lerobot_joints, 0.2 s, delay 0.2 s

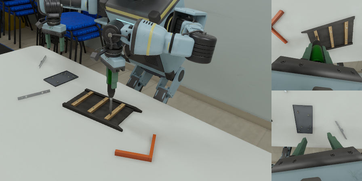R joints 121 69 -82 130 -85 96 -134, 393 -298 903, -1 0 -100, 26 -97 -1, 70. L joints 131 42 -91 106 98 -93 44, 500 188 930, 0 0 -100, -34 -94 0, 31. Torso joints 343. Base. Camera 1222 830 1461, -70 -51 -50, -62 78 8
{"right_j1.pos": 120.8, "right_j2.pos": 69.0, "right_j3.pos": -81.7, "right_j4.pos": 130.3, "right_j5.pos": -85.0, "right_j6.pos": 95.7, "right_j7.pos": -133.5, "right_grip.pos": 63, "left_j1.pos": 130.6, "left_j2.pos": 41.7, "left_j3.pos": -90.7, "left_j4.pos": 105.8, "left_j5.pos": 97.9, "left_j6.pos": -93.2, "left_j7.pos": 44.4, "left_grip.pos": 28, "t1.pos": 342.6, "forward.pos": 0.0, "left.pos": 0.0, "turn_left.pos": 0.0}

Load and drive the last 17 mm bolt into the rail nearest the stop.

{"right_j1.pos": 120.8, "right_j2.pos": 68.9, "right_j3.pos": -81.7, "right_j4.pos": 130.2, "right_j5.pos": -85.0, "right_j6.pos": 95.7, "right_j7.pos": -133.5, "right_grip.pos": 63, "left_j1.pos": 129.9, "left_j2.pos": 41.8, "left_j3.pos": -91.0, "left_j4.pos": 105.9, "left_j5.pos": 97.3, "left_j6.pos": -92.8, "left_j7.pos": 44.4, "left_grip.pos": 0, "t1.pos": 342.5, "forward.pos": 0.0, "left.pos": 0.0, "turn_left.pos": 0.0}
